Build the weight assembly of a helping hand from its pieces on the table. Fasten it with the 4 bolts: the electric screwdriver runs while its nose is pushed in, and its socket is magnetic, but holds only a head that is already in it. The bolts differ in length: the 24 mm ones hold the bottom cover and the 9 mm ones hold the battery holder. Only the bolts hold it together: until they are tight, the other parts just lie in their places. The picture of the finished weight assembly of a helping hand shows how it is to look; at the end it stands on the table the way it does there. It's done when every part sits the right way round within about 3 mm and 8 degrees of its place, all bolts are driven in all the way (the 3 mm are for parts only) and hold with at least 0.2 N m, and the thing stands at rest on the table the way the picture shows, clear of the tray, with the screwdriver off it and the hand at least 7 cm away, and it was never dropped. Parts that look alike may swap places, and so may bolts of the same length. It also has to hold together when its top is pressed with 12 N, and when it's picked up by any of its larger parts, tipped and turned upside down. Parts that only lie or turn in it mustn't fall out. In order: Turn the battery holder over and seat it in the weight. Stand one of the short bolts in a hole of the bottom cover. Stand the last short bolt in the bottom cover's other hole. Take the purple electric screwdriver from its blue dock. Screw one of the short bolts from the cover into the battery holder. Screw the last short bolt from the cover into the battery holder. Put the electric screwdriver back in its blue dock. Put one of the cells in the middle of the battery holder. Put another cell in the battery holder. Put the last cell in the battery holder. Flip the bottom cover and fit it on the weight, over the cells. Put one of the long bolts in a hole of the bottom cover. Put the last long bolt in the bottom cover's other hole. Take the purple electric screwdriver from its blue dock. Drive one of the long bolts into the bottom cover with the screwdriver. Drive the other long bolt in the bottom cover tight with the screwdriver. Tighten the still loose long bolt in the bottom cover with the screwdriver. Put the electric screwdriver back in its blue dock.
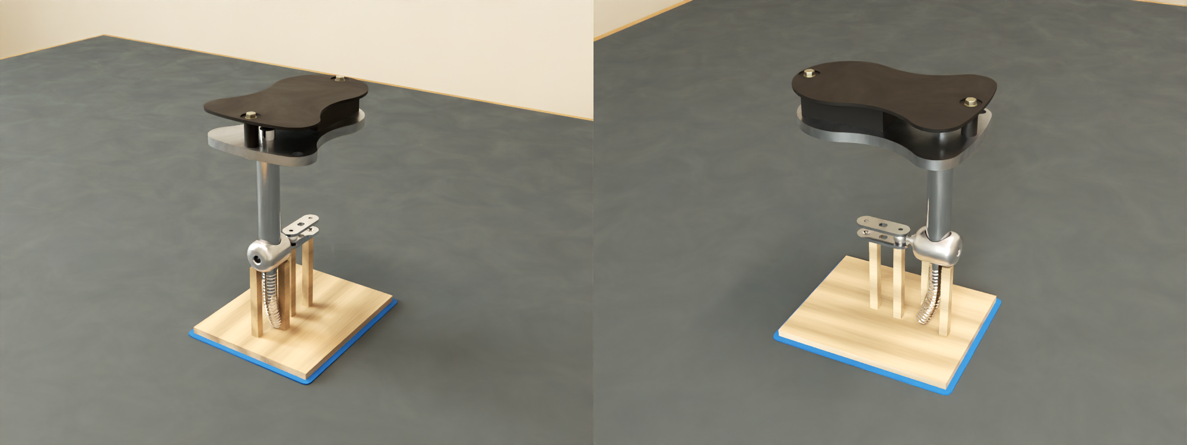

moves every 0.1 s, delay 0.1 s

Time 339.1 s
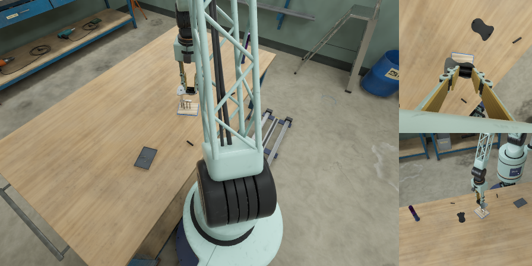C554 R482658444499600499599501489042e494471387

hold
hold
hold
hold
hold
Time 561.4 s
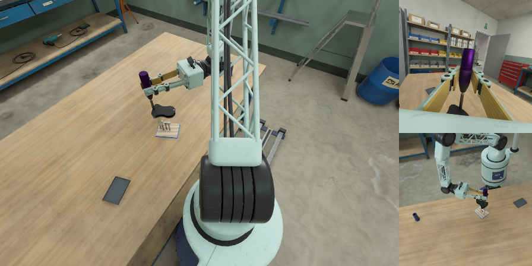C554 R441630404412501453453500588035e514513424

R500495500
R501490500
R506482499
R513478498
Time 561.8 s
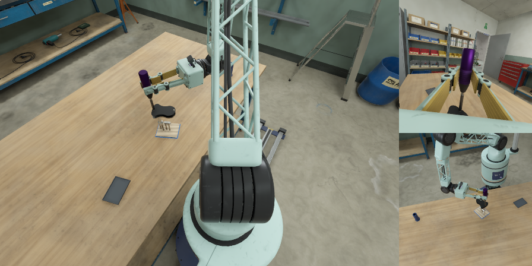C554 R441628404412502453453500588035e515511423

R524479498
R533482498499499500500
R539490498
R540498497
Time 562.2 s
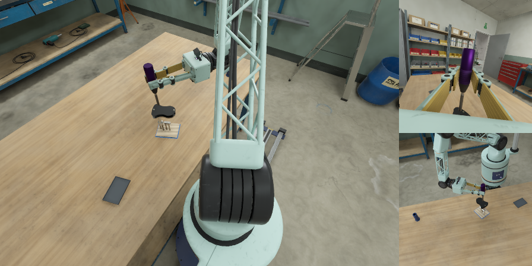C554 R450620404411503454454500589035e522503417

R535506497
R527511498
R514509499
R505504499
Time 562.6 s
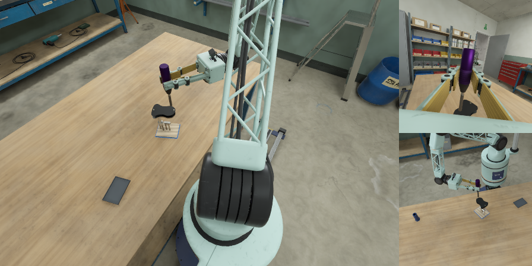C554 R464621403411502454454501589035e535504417

hold
hold
hold
hold
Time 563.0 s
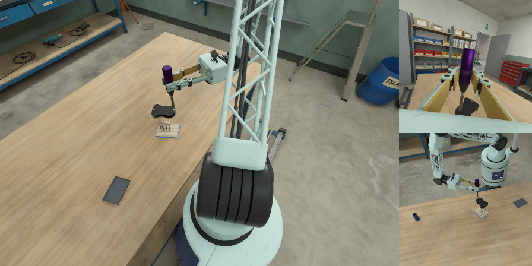C554 R466622402412502452452501588035e535505418

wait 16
R500500500
R500503500
R500506500
R500507500
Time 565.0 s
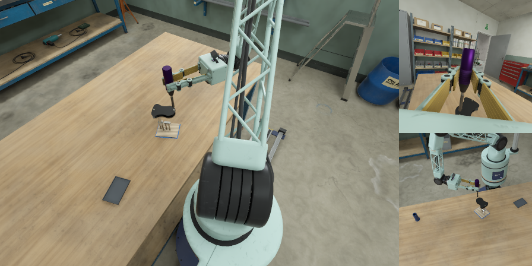C554 R466623402412502452452501588035e535506418

R500507500
R500506499
R500505500
R500504500
